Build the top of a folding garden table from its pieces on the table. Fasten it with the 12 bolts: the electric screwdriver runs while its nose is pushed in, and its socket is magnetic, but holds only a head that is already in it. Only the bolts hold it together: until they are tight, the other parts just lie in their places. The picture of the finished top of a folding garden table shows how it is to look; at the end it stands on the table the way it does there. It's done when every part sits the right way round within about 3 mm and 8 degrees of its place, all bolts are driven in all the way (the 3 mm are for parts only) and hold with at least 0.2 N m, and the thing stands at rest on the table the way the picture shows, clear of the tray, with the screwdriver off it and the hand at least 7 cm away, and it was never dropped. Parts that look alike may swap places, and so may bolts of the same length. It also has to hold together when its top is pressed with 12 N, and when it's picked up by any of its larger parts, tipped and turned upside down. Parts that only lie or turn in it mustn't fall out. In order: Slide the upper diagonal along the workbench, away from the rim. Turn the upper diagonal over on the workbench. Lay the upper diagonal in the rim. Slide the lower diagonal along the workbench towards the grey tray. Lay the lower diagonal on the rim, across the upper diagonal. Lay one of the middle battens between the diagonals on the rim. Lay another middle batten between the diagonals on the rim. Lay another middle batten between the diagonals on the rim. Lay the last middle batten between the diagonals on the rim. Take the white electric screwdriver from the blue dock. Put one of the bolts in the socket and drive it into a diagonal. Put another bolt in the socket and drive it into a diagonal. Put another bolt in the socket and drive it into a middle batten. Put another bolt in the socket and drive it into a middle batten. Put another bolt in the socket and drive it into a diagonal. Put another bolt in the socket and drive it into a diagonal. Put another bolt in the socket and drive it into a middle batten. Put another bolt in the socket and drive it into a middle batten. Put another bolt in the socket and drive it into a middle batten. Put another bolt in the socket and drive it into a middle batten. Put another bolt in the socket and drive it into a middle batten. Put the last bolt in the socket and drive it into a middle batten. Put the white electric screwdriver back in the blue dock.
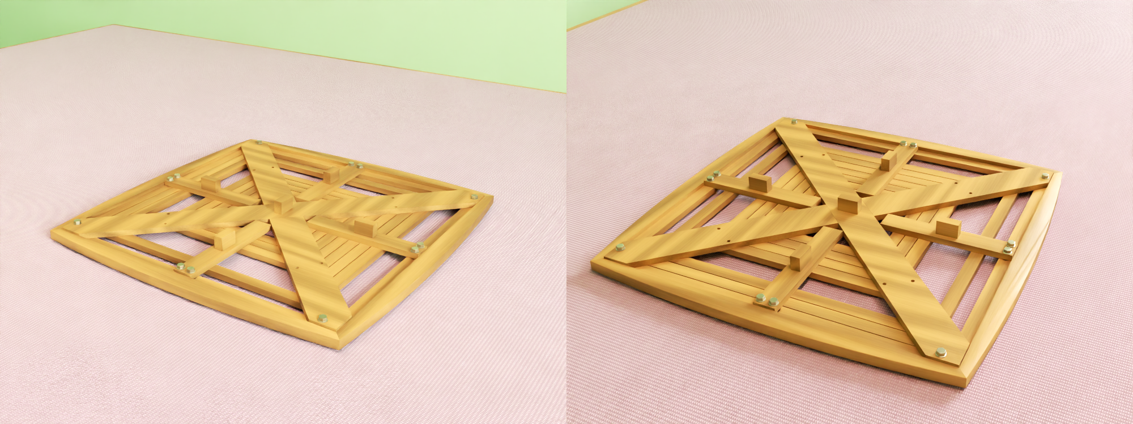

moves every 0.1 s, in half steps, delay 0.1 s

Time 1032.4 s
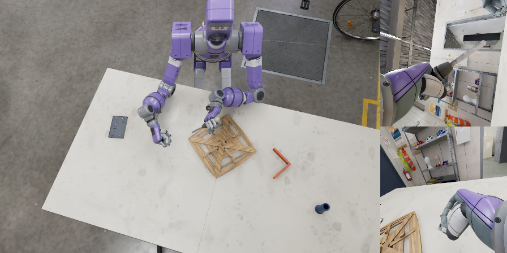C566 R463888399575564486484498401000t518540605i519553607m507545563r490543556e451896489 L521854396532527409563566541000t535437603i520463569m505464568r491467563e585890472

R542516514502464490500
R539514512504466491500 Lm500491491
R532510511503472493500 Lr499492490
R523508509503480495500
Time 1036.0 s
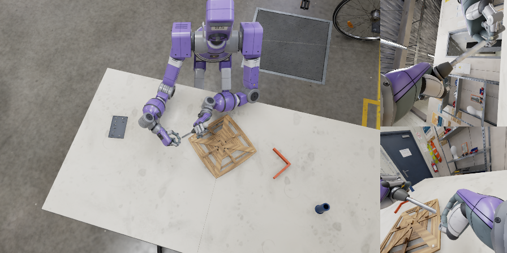C566 R473891403581557513515500401000t518541606i519553607m507545563r490543556e451893485 L505866393525518405567568530000t535437603i520463569m505464569r491467563e577893475

L500500500m500492491
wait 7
Lr499492490
hold
R500498500
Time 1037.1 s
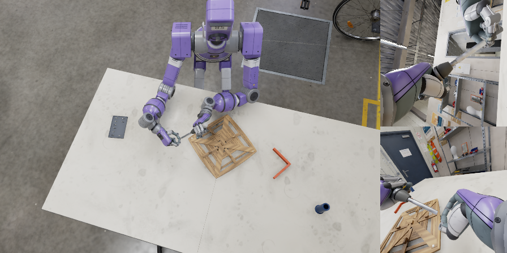C566 R473891403581557513515500401000t518541606i519553607m507545563r490543556e451893485 L505866393525518405567568530000t535437603i520463569m505465568r491467563e577893475

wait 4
Lr499491491
hold
hold
Lm501491492
hold
Li501491487
Lm500491492
hold
hold
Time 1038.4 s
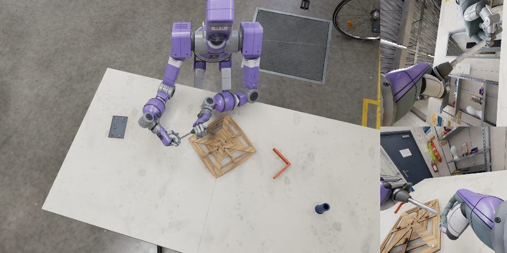C566 R473891403581557513515500401000t518541606i519553607m507545563r490543556e451893485 L505866393525518405567568530000t535437603i520464569m506465568r491468562e577893475

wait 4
R503496499
R504492500m500499501 Li501490488m499491492
R506490501i501497498r500500501 Lr500491492
R506492501
R505496498t500501500m500500501
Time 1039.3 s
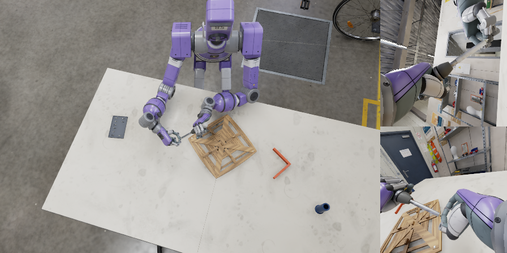C566 R475889403581557513515500401000t518541606i520553607m507544564r490543557e452893484 L505866393525518405567568530000t535437603i520463569m505464568r491467563e577893475

R504498497i500497498r500500501
Li502490488
R500502500t500503498i500499500
R501502503i500499500m500500501 Lm500491492
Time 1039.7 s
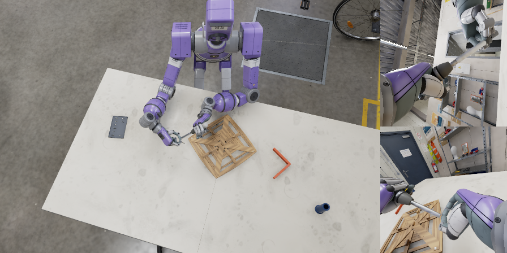C566 R475889403581557513515500401000t518541606i519552606m507545564r490543557e452893484 L505866393525518405567568530000t535437603i520463569m505464569r491467563e577893475

R500500500
Rt500502499
Lr499492491
hold
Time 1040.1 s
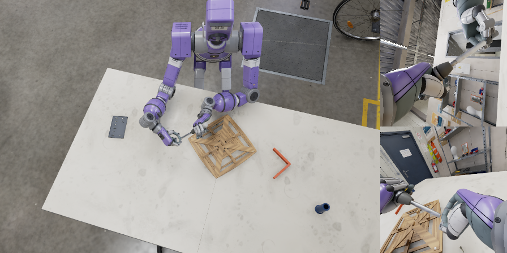C566 R475889403581557513515500401000t518541605i519552606m507545565r490543557e452893484 L505866393525518405567568530000t535437603i520463569m505464569r491467563e577893475

hold
hold
hold
Li501490488
hold
hold
Lm501492491
hold
hold
hold
Lm500491492
hold
hold
hold
hold
Lm499491492
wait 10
Lm500492491
hold
hold
Lr499492491
hold
Lm501491492
Re467494513
Re435484525
Re422474529
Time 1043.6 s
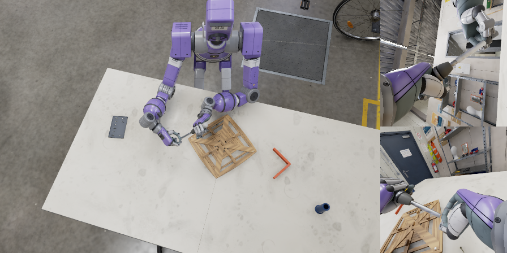C566 R475889402581558513515500401000t518541605i519552606m507545565r490543557e445892487 L505866393525518405567568530000t535437603i520463569m506465568r491467563e577893475

Re424468526
Re427462523 Lm500491492
Re431458518
R500498500e438452515
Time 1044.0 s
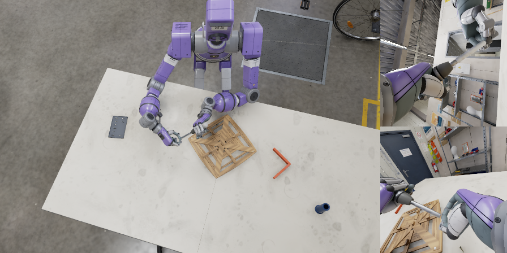C566 R475889403581558513516501401000t518541605i519552606m507545565r490543557e430884491 L505866393525518405567568530000t535437603i520463569m506464568r491467563e577893475

Re441448512
Re447444508 Lm499491492
Re460454505
R497500501
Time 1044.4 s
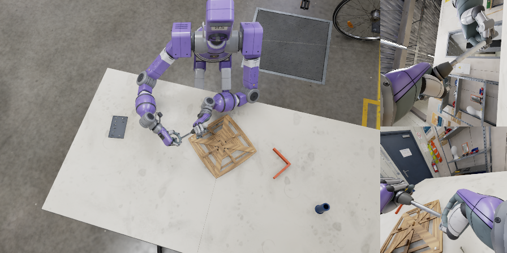C566 R475889402581558513515500401000t518541605i519552606m507545565r490543557e420873493 L505866393525518405567568530000t535437603i520463569m505464568r491467563e577893475

hold
hold
hold
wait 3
R496502500
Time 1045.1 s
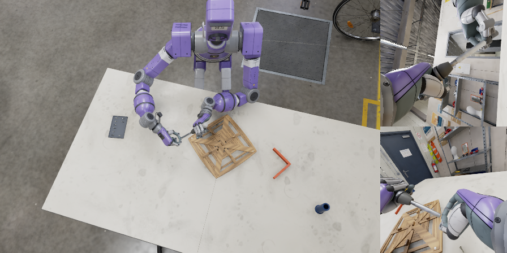C566 R475889403581557513515500401000t518541605i519552606m507545565r490543557e419873493 L505866393525518405567568530000t535437603i520463569m505464569r491467563e577893475

R494506499 Lm500492491
R492508498
R494508499
hold
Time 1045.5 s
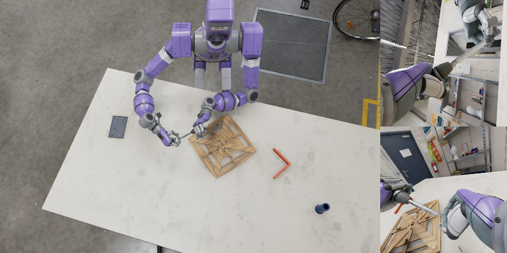C566 R474891402581557513515500401000t518541605i519552606m507545565r490543557e419873493 L505866393525518405567568530000t535437603i520463569m505465568r491467563e577893475

hold
hold
Lm501491492
hold
hold
hold
hold
Lm500491492
Lr500491491
hold
hold
Lm499491492
hold
hold
hold
hold
hold
hold
Lr499492491
hold
Lm500492491
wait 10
L502496501
L516484503m501491492
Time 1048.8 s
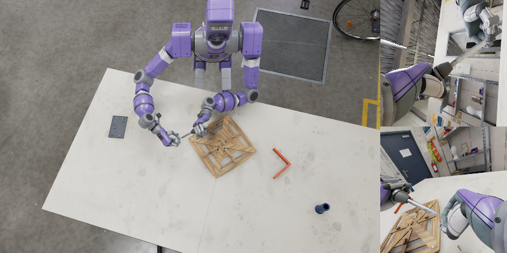C566 R473891402581557513515500401000t518541605i519552606m507545565r490543557e419873493 L505866393525518405567568530000t535437603i520463569m505465568r491467563e577893475

L533470505
L551454509
L559444510m500491492
L554446508e545482488
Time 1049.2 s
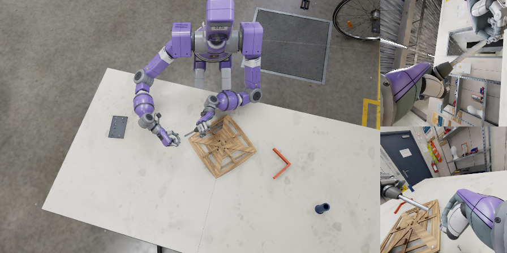C566 R473891402581557513515500401000t518541605i519552606m507545565r490543557e419873493 L511860394525518405567568530000t535437603i520463569m506465568r491467563e582892474

L542458505
L523476502
L508492502
hold
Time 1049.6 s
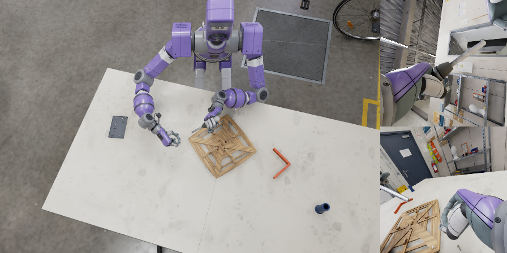C566 R473891402581557513515500401000t518541605i519552606m507545565r490543557e420873493 L520852395524518405567568530000t535437603i520463569m506464568r491467563e589889473

hold
Lm499491492
hold
hold
hold
hold
hold
hold
hold
hold
Lm500491492
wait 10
Lm501491491r499492491
hold
hold
hold
hold
hold
Lm500491492
hold
Lm499491492
hold
hold
hold
hold
hold
hold
hold
hold
hold
Lr499491491
hold
hold
hold
hold
hold
Lm501492491
hold
hold
hold
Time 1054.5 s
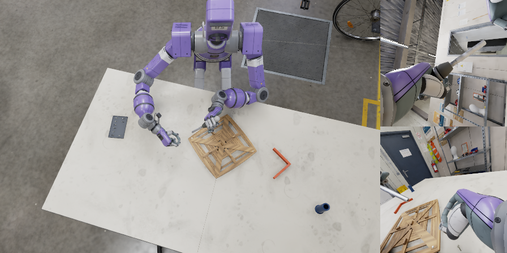C566 R473891402581557513515500401000t518541605i519552606m507545565r490543557e420873493 L520852395525518405567568530000t535437603i520463569m505464568r491467563e589889473

hold
Lm500491492
Lr500491491
hold
hold
Lm499491492
hold
hold
hold
hold
hold
Lr499491491
hold
hold
hold
hold
Lm500491491
hold
hold
hold
hold
hold
hold
Lm501491492
hold
hold
hold
hold
hold
Lm499491491
hold
Lr499491491
hold
hold
hold
hold
hold
hold
hold
Lm500491492
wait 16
Lm501491491
hold
hold
hold
hold
Lm500491492
hold
hold
Lm499491492
hold
hold
hold
hold
hold
hold
hold
hold
hold
hold
hold
hold
Lm500492491
hold
hold
hold
hold
hold
hold
Lm501491492
hold
hold
hold
hold
Lm500491492
hold
hold
Lm499491492
hold
hold
hold
hold
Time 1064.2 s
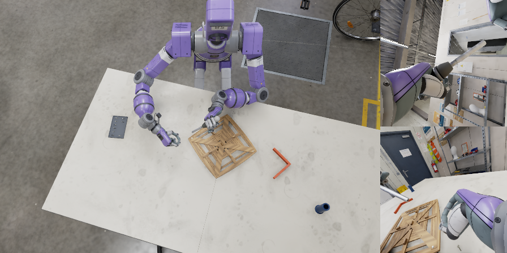C566 R473891402581557513515500401000t518541605i519552606m507545565r490543557e420873493 L520852395525518405567568530000t535437603i520463569m505465568r491467563e589889473

hold
hold
hold
hold
hold
hold
Lm500492491
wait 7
Lm501491492
Lr499491492
hold
hold
hold
Lm500491492
R497502501499502502500r500499501
R496506505497506507500t500500499i500501501m500500502r500499503
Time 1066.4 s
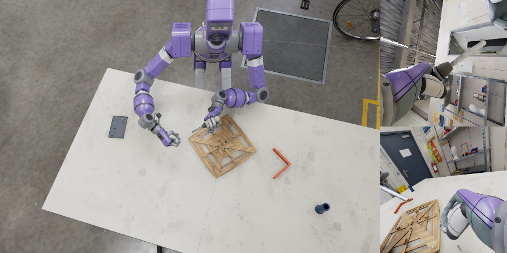C566 R473891402581557513515500401000t518541605i519552606m507545565r490543558e419873493 L520852395525518405567568530000t535437603i520463569m506464569r491467563e589889473

R492514507493512514500t499497500i499504501m500497505r500499505
R490522511491516523500t500495501i499505501m499500505r500499506 Lm499492491r499492491
R488524512493520530500i499504501m499500503r500499505
R487524514493522532500t500497501m500500502r500499504
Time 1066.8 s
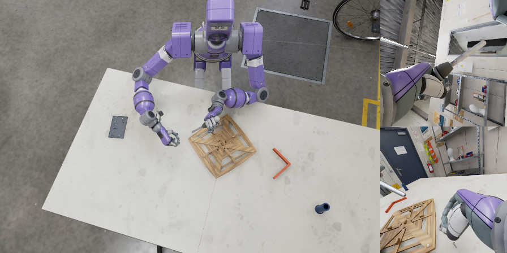C566 R471895404574567503506497400000t518538606i519556607m506543570r490541563e415870499 L520852395525518405567568530000t535437603i520463569m505465568r491467563e589889473

R489522515496522531500m500500502
R489524515498522532500m500500502
R490526513501522531500m500500502
R490526511503522530500m500500502
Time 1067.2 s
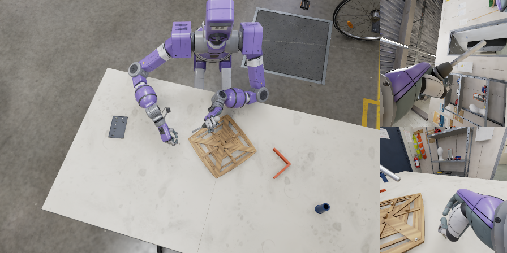C566 R468900406556582491491494401000t518536606i518557608m506543572r490540566e412867503 L520852395525518405567568530000t535437603i520463569m505465568r490467563e589889473

R490526511507522532500m500500502 Lm500491492
R489526508510522531500 Lr500491491
R489524508510522529500
R489528508513522528500
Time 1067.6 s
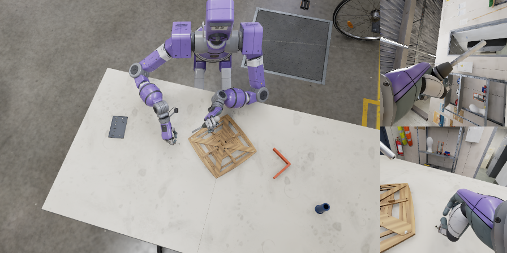C566 R465906408535593488477496403000t517536606i518558608m506543574r490540566e414871501 L520852395525518405567568530000t535437603i520463569m505464568r491467563e589889473

R490530506514520527500 Li501491487
R494540504510512516500
R497540501506504507500
R499526502
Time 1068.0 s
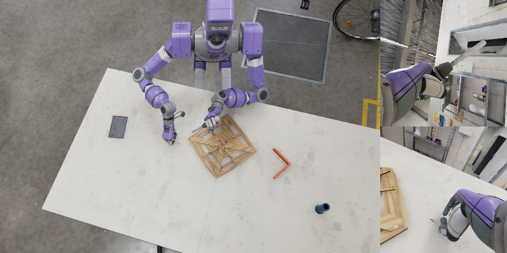C566 R463913409520598492466500406000t517536606i518558608m506543574r490540566e418875498 L520852395525518405567568530000t535437603i520463569m505464568r491467563e589889473

R500508500
hold
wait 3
Lm501491491r499492490
hold
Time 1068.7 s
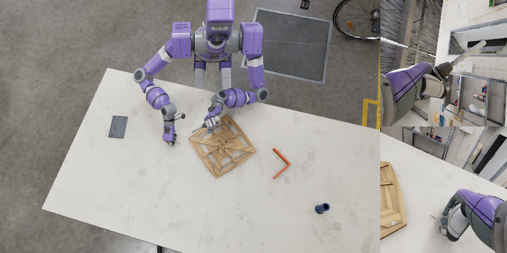C566 R463915409520598493466500406000t517536606i518558608m506543574r490540566e418875498 L520852395525518405567568530000t535437603i520464569m505464568r491467563e589889473

hold
Li501490488m500491492
hold
Lr499491491
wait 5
Lm499491492
hold
Lr499491492
hold
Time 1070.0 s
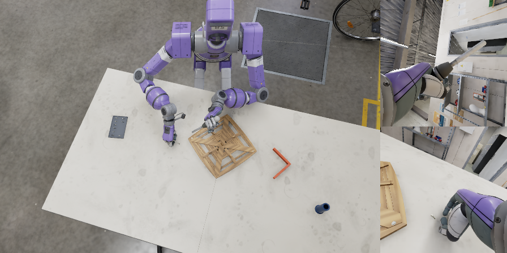C566 R463915409520598493466500406000t517536606i518558608m506543574r490540566e418875498 L520852395525518405567568530000t535437603i520464569m505465568r491468562e589889473

hold
Lm500491492
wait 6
Lr500492491
hold
Lm501491492
hold
hold
Li502490488
hold
hold
hold
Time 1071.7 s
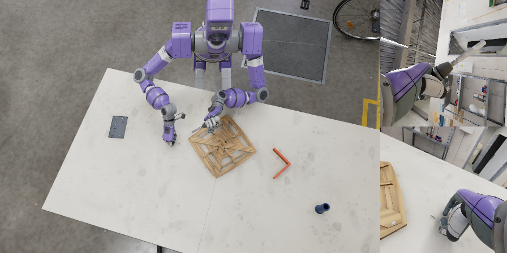C566 R463915409520598493466500406000t517536606i518558608m506543574r490540566e418875498 L520852395525518405567568530000t535437603i520463569m505465568r491467563e589889473

Lm499491491
hold
hold
hold
Li501490488
hold
hold
Lr499492491
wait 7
Lm500491492
hold
R508502497
R524508491499498502500
R531514490499496502500
R523518493
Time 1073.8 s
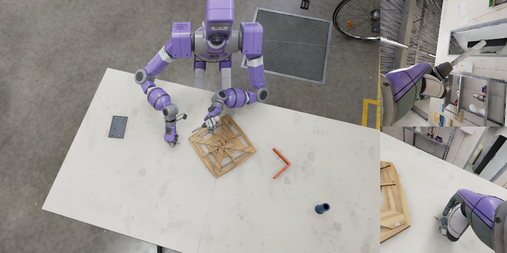C566 R466917408519598493467500406000t517536606i518558608m506543574r490540566e420876497 L520852395525518405567568530000t535437603i520463569m505464568r491467563e589889473

R512520499500498500500
R504518500e499500502
R502512501
hold
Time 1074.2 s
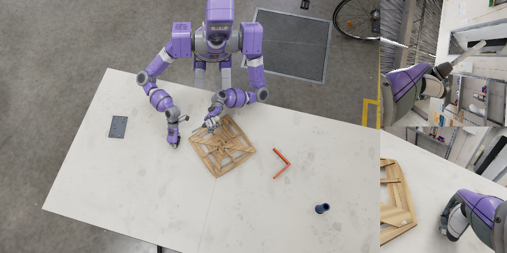C566 R468920407519598493468499405000t517536606i518558608m506543574r490540566e422878496 L520852395525518405567568530000t535437603i520463569m505464568r491467563e589889473

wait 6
R500502500
hold
R500504500
Ri500499499 Lm501491491
Rt501503498i501497498m500500499r500500498
R500502500t501504498i501495498m500500497r500500497
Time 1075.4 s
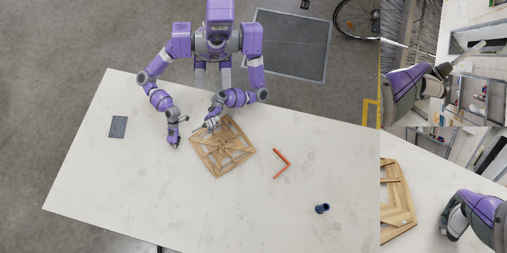C566 R468921408519598493468499405000t518536606i518557608m506543574r490540566e422878496 L520852395525518405567568530000t535437603i520463569m506465568r491467563e589889473

Rr500500497
Rt500502499m500500497r500500497
R500500500t500502500i500498500m500500497r500500497
R500502500m500500497r500500497 Lm499491492
